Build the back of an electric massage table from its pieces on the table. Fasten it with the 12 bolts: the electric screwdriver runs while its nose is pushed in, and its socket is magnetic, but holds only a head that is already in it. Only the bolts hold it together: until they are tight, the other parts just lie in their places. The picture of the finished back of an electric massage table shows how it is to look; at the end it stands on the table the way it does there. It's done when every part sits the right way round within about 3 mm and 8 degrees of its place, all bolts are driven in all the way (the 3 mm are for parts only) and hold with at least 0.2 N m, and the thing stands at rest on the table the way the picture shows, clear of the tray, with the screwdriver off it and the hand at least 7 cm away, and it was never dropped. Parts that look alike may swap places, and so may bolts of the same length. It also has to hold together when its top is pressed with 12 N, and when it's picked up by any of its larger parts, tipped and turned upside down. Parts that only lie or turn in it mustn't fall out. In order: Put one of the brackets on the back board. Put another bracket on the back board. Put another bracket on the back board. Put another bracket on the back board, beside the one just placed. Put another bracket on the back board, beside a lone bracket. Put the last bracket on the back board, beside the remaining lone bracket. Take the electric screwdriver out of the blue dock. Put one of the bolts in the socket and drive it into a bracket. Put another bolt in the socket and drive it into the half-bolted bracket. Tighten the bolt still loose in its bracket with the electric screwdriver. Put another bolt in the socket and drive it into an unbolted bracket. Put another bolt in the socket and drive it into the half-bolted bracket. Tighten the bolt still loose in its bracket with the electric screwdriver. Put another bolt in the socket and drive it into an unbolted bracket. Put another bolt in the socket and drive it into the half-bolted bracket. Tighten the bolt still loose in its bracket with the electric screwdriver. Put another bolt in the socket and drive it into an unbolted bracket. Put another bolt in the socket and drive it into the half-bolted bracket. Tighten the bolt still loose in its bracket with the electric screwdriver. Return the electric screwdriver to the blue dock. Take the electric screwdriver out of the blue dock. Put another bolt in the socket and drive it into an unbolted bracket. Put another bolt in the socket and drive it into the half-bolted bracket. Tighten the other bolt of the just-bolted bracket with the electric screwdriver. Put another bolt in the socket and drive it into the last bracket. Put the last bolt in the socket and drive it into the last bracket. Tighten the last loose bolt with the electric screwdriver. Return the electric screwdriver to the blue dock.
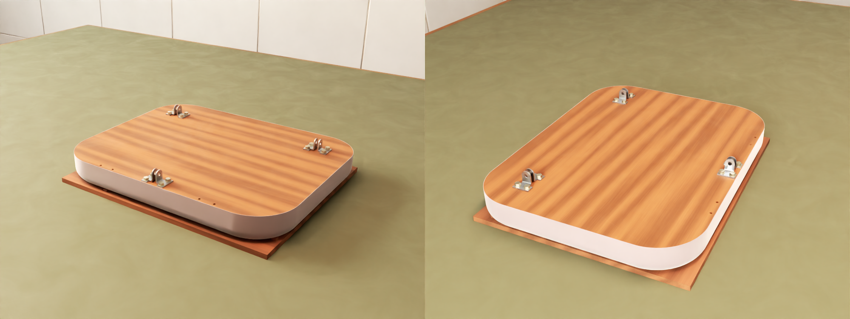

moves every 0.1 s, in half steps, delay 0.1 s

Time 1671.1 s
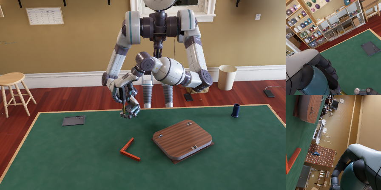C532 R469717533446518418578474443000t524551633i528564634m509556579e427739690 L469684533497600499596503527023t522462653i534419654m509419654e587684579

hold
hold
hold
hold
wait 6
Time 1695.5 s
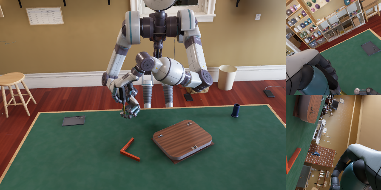C532 R469717533446518418578474443000t524551633i528564634m509556579e427739690 L469684533497600499596503528023t521462653i533419654m509419654e587684579

hold
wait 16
Lt501474491
hold
hold
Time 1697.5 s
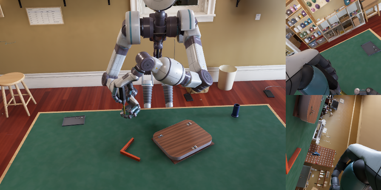C532 R469717533446518418578474443000t524551633i528564634m509556579e427739690 L469684533497600499596503527023t521462653i533419654m509419654e587684579

Lt502474491
hold
hold
hold
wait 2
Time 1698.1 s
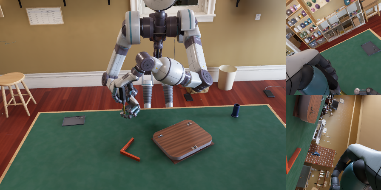C532 R469717533446518418578474443000t524551633i528564634m509556579e427739690 L469684533497600499596503528023t521462653i533419654m509419654e587684579

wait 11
Lt503474491
hold
hold
hold
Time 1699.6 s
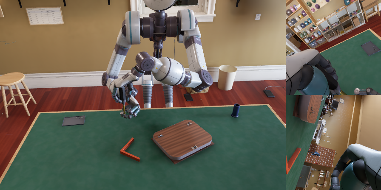C532 R469717533446518418578474443000t524551633i528564634m509556579e427739690 L469684533497600499596503527023t521462653i533419654m509419654e587684579

hold
hold
hold
hold
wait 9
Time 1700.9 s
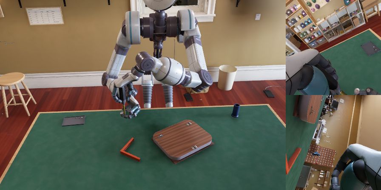C532 R469717533446518418578474443000t524551633i528564634m509556579e427739690 L469684533497600499596503527023t521462653i533419654m509419654e587684579

hold
hold
Li499514496
hold
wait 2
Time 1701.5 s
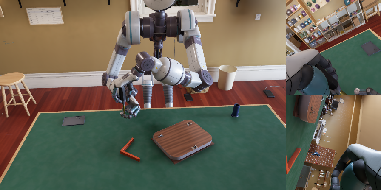C532 R469717533446518418578474443000t524551633i528564634m509556579e427739690 L469684533497600499596503527023t521462653i534419654m509419654e587684579

hold
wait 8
Li497514496
Lt503474491
hold
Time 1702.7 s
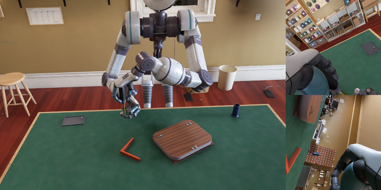C532 R469717533446518418578474443000t524551633i528564634m509556579e427739690 L469684533497600499596503528023t521462653i534419654m509419654e587684579

hold
hold
hold
hold
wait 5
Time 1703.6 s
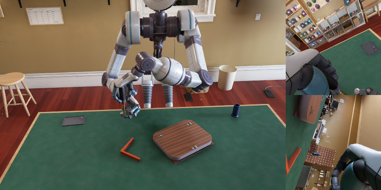C532 R469717533446518418578474443000t524551633i528564634m509556579e427739690 L469684533497600499596503527023t521462653i533419654m509419654e587684579

hold
hold
hold
hold
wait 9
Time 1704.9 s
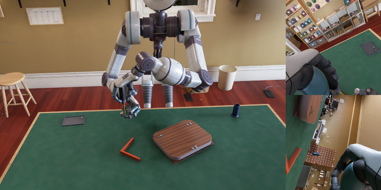C532 R469717533446518418578474443000t524551633i528564634m509556579e427739690 L469684533497600499596503528023t521462653i533419654m509419654e587684579

hold
hold
hold
hold
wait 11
